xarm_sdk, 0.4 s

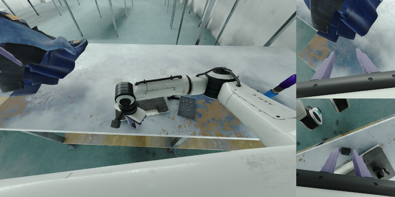R 350 45 24, 0 0 -100, 61 79 0, 42. L 588 582 257, 38 27 -88, 59 -81 1, 66. Base. Head -6 54. Camera 143 -8 531, 59 -6 -81, -10 -99 0
right.set_servo_cartesian([349.9, 44.7, 24.3, 180.0, 0.2, 142.5])
right.set_gripper_position(278)
left.set_servo_cartesian([588.2, 582.5, 257.0, 179.6, -27.8, 36.2])
left.set_gripper_position(437)
base.move(0.0, 0.0, 0.0)
head.move(-6.0, 54.0)

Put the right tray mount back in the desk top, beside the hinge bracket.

right.set_servo_cartesian([350.0, 44.6, 12.9, 179.9, 0.2, 142.5])
left.set_servo_cartesian([588.2, 582.5, 256.9, 179.6, -27.8, 36.2])
